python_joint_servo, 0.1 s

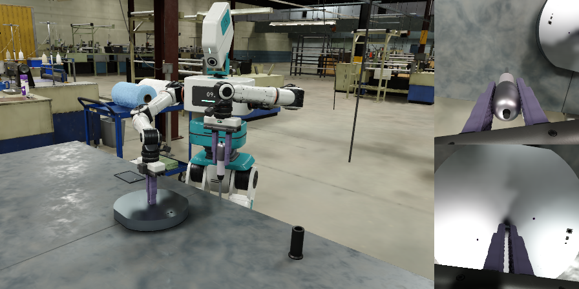R joints 74 7 -77 49 -109 88 69, 586 -73 823, 0 0 -100, 46 89 0, 7. L joints 100 34 -90 82 -82 97 43, 526 189 1005, 1 0 -100, -9 -100 0, 36. Torso joints 355. Base. Camera 1692 592 1409, -91 -33 -27, -35 94 3
right.servo_j([1.294, 0.116, -1.344, 0.863, -1.899, 1.535, 1.202])
right.gripper.move(0.007)
left.servo_j([1.752, 0.601, -1.578, 1.435, -1.430, 1.687, 0.758])
left.gripper.move(0.036)
torso.move(0.355)
base.move(0.000, 0.000, 0.000)

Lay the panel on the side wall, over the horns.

right.servo_j([1.291, 0.115, -1.345, 0.860, -1.900, 1.532, 1.201])
right.gripper.move(0.024)
left.servo_j([1.754, 0.600, -1.578, 1.433, -1.429, 1.688, 0.758])
left.gripper.move(0.000)
